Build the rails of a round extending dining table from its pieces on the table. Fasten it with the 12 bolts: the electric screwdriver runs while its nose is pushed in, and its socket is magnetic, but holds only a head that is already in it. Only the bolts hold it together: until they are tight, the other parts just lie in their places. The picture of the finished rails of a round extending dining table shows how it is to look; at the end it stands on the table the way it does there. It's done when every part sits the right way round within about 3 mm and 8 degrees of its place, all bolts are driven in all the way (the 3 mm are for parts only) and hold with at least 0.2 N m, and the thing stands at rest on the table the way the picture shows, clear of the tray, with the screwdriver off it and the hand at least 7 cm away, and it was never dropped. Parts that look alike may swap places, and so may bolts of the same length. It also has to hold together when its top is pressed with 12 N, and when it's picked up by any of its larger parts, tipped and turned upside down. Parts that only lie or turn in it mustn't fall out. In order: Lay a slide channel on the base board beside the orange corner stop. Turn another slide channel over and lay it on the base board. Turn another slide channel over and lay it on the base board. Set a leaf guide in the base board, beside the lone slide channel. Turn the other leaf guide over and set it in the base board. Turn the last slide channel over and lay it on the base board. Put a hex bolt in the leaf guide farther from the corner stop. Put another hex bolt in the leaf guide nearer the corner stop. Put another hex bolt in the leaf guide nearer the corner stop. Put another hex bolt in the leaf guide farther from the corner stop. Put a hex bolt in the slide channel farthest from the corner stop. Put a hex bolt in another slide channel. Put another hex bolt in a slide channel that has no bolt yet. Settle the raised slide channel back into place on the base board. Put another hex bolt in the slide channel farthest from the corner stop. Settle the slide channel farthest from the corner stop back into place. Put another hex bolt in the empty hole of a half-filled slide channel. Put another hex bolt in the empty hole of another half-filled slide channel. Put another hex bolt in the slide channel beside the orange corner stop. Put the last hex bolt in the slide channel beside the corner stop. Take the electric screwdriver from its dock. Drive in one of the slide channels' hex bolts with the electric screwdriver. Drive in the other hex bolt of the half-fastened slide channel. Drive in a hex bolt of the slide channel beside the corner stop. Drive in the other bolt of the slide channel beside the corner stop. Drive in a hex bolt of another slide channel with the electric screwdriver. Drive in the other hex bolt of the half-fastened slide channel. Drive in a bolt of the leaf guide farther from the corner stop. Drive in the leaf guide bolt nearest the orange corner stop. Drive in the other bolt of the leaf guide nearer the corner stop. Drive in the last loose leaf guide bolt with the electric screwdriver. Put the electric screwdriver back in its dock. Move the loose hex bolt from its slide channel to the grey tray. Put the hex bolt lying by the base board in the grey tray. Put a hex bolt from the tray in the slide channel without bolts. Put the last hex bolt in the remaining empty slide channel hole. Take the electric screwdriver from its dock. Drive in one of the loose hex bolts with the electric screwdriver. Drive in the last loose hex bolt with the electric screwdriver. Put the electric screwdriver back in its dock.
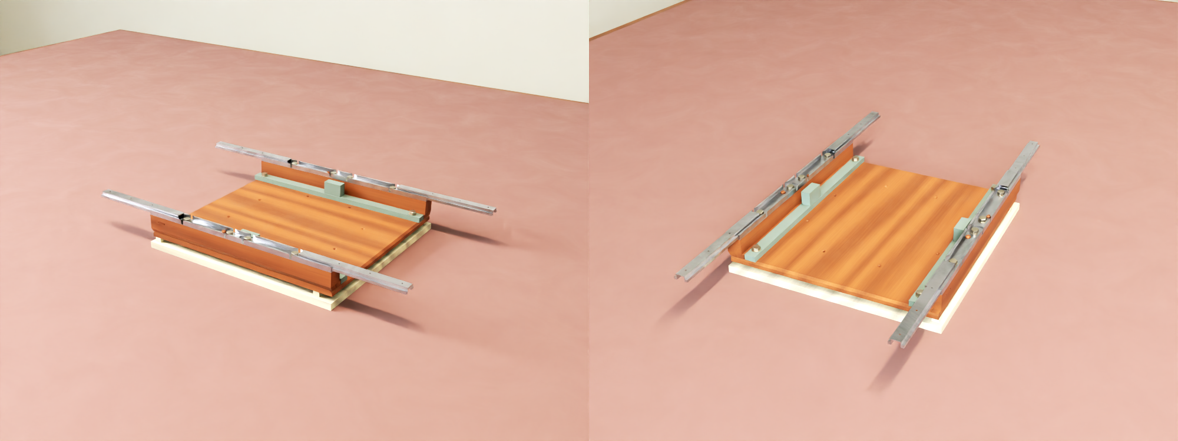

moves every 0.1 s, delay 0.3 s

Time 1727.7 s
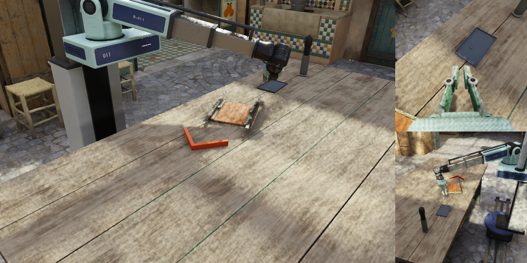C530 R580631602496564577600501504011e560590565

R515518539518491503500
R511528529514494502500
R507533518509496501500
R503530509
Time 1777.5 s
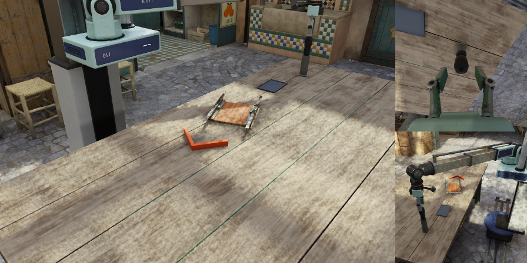C530 R642598670500600500539500592060e619541663

R500523500
R500516500
R499510500
hold
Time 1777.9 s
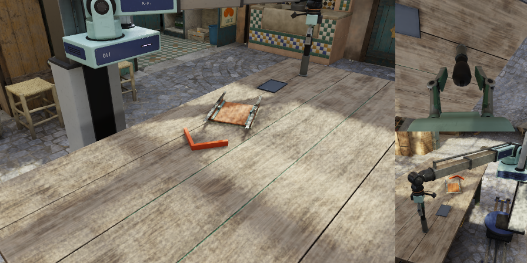C530 R642608669500600500539500592060e619550663

hold
R500500500500500500460
R500500500500500500460
R500500500500500500460
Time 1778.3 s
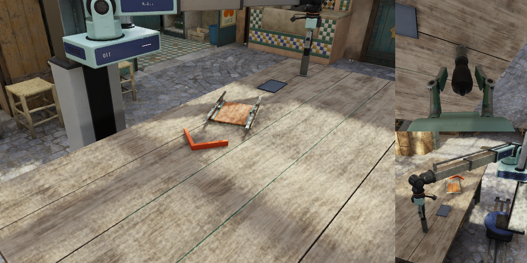C530 R642611669500600500539500592060e619554663

R500500500500500500462
hold
hold
hold
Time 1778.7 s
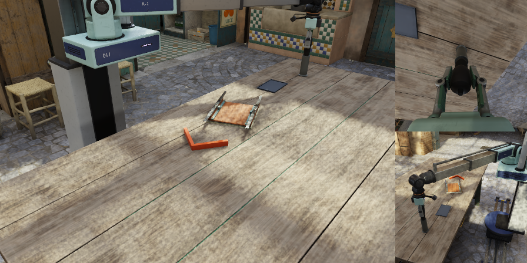C530 R642611669500600500539500592037e619554663

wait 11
R500498500
R500490500
R501479500
R501461500
R501447499
R500436499
R498431497
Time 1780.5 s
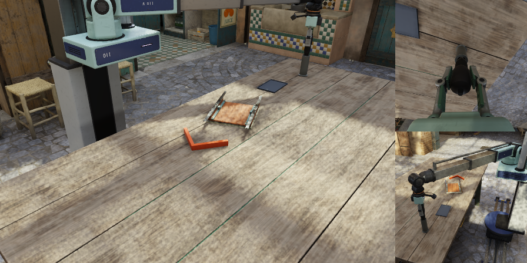C530 R642606669500600500539500592037e619549663

R491437489
R484449478
R474467463
R467483452500499500500
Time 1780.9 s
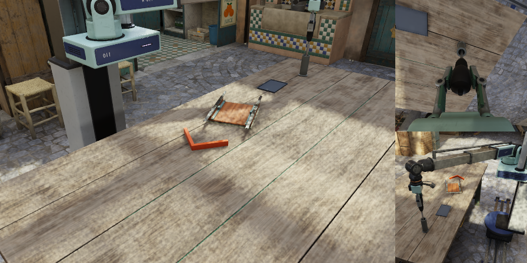C530 R642588669500600500539500592037e619535662

R462494445
R460499442
R460499443
R459499442500499500500
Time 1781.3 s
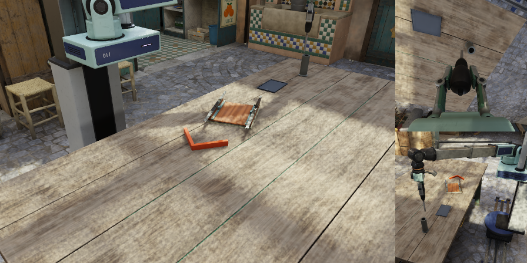C530 R634577657500600500539500592037e612523653

R460499443
R460499442
R460499443499499501500
R460500442
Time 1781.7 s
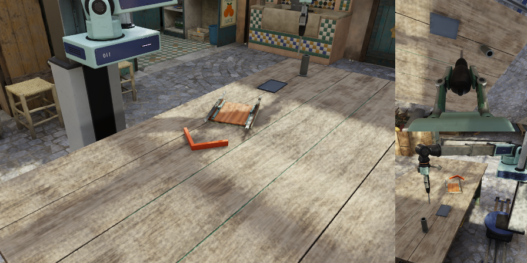C530 R621577638500600500538500593037e598523636

R460500441
R460500441500499500500
R460499441
R459499442500499500500
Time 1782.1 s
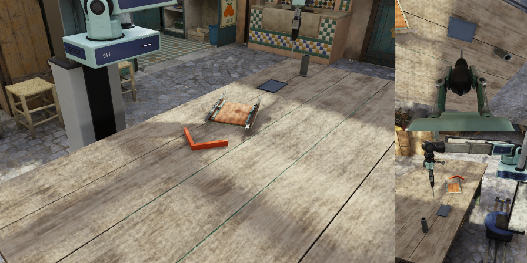C530 R606577617500600500537500593037e582524615

R459499443
R459499443500499500500
R459499442
R459499442500499500500
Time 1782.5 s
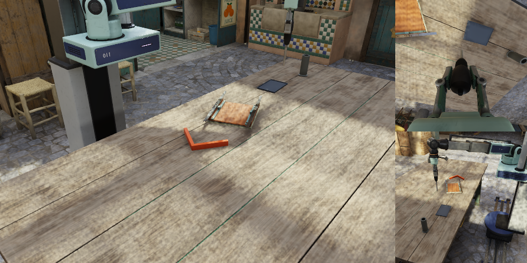C530 R594577600500600500536500593037e572524602

R460499442
R460500442499499501500
R461501442
R461504443499499500500
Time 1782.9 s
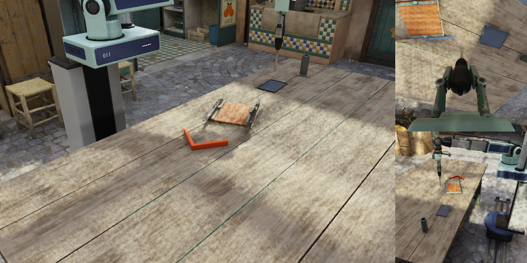C530 R581577581500600500535499594037e558524585

R463512446500499500500
R466523450
R473536461
R481544472499499500500
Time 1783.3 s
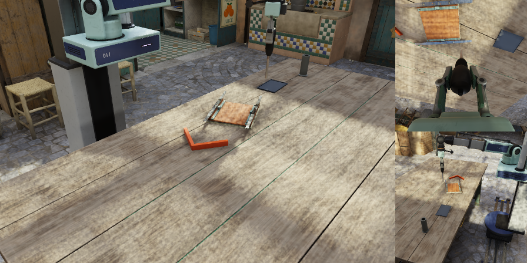C530 R568578562500600500534500594037e546525569

R489545485
R495540493
R498531497
R499522499
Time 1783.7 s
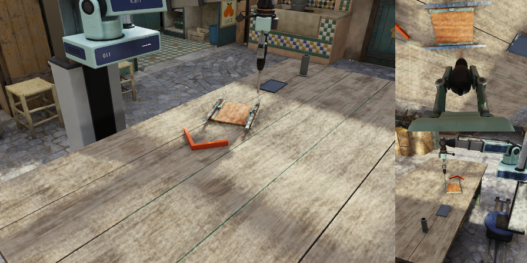C530 R559590549500600500533500594037e536534557

R499512500
hold
hold
R500499500
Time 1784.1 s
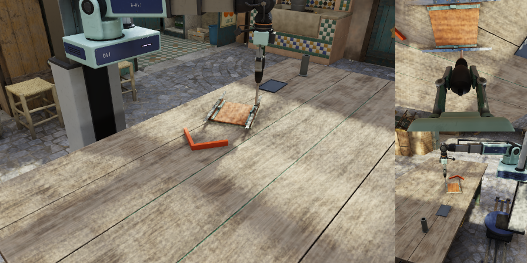C530 R558600548500600500533500594037e535544556

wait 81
R499500497
R498500492
R497501488
R497502488
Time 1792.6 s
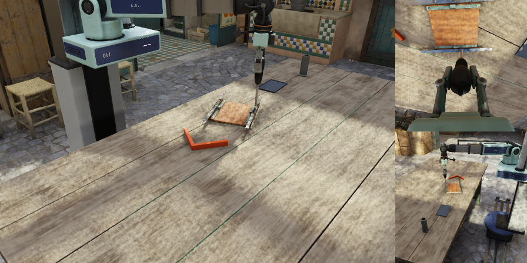C530 R558601548500600499533500594037e535545556

R497503492
hold
R499500498
hold
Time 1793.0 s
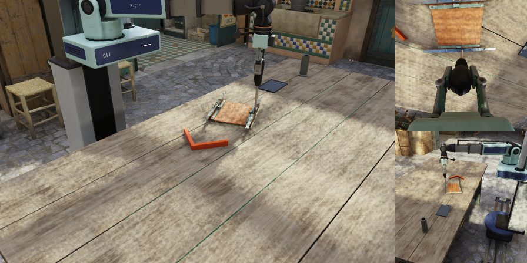C530 R557602544500600500533500594037e534546553

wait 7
R500500501
R499501501
hold
R499501500
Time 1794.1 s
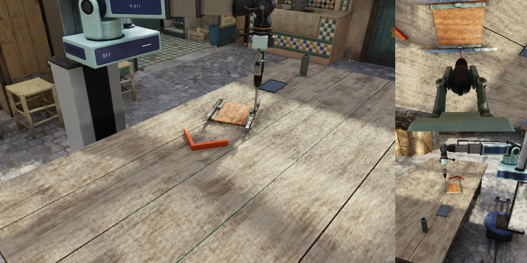C530 R557602544500600499533500594037e534546552

R500501500
hold
hold
hold
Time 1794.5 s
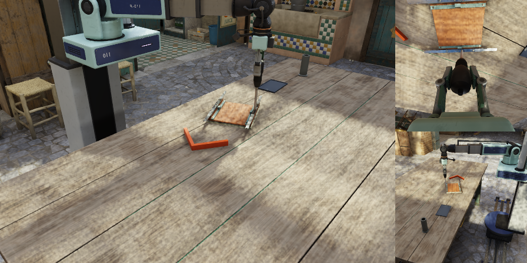C530 R557603544500600499533500594037e534547553

hold
hold
hold
hold
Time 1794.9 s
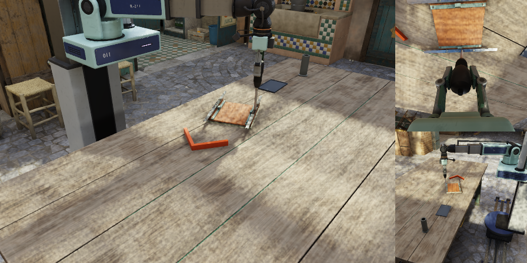C530 R557603544500600499533500594037e534547553

hold
hold
hold
hold
R500499501
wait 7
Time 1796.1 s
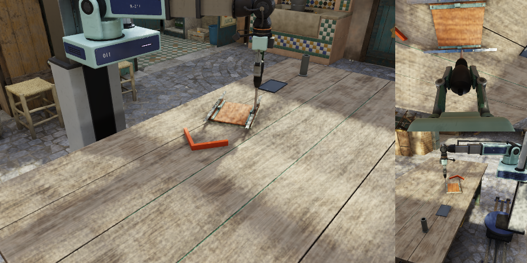C530 R557603544500600499533500594037e534547553

hold
hold
hold
R500500500
R501502500
R501504500
R501506500
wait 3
R500504500
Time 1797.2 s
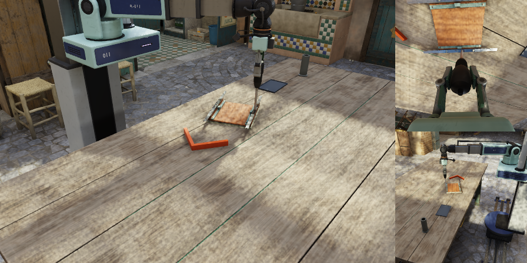C530 R557604544500600499533501594037e534548553

hold
hold
hold
R500504500
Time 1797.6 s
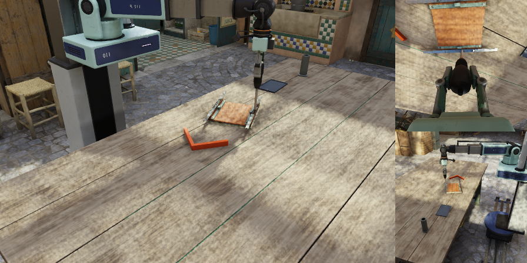C530 R557604544500600499533501594037e534548553

hold
R500505500
hold
hold
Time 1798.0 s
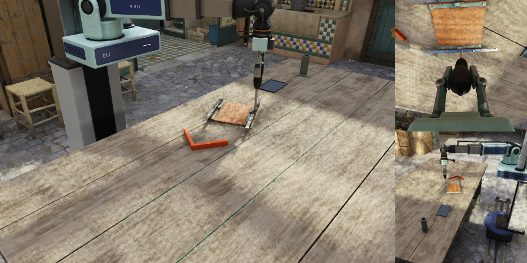C530 R557604544500600499533501594037e534548553

R501504500
hold
hold
R500504500
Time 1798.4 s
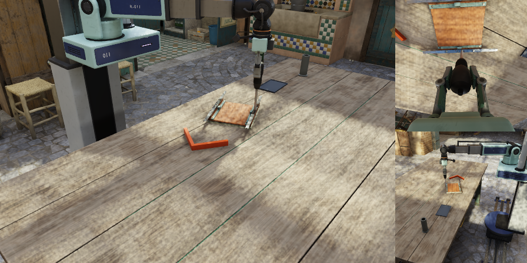C530 R557605544500600499533500594037e534548553

R500505500
hold
hold
hold
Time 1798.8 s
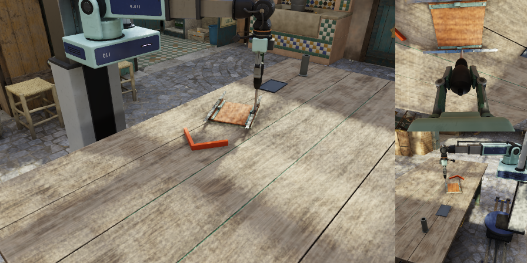C530 R557605544500600499533501594037e534548553

R501504500
hold
hold
hold
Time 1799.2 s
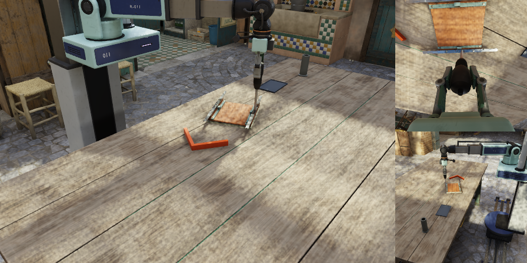C530 R557605544500600499533501594037e534549553

hold
hold
hold
hold
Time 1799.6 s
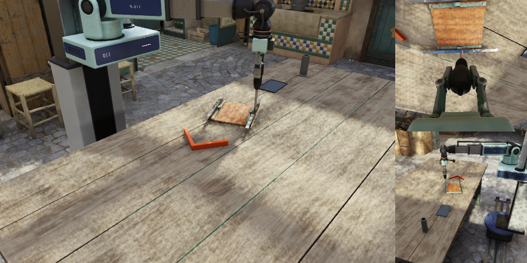C530 R557605544500600499533501594037e534549553

R500504500
hold
R500505500
hold
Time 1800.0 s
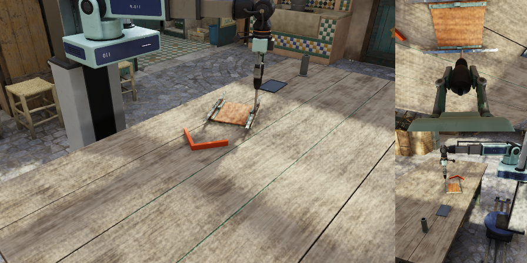C530 R557605544500600499533501594037e534549553

hold
hold
hold
hold
